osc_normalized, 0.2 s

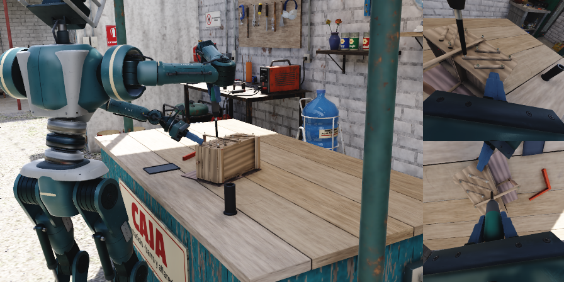R 504 -354 331, 14 -11 -98, 58 81 -1, 32. L 421 -312 169, 12 -88 -47, -99 -13 -1, 0. Base. Camera -1197 -972 599, 91 34 -24, 35 -94 -3

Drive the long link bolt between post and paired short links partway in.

[-0.004, -0.011, 0.000, 0.000, 0.000, 0.000, 1.00, 0.000, 0.000, 0.000, 0.000, 0.000, 0.000, 1.00, 0.000, 0.000, 0.000]
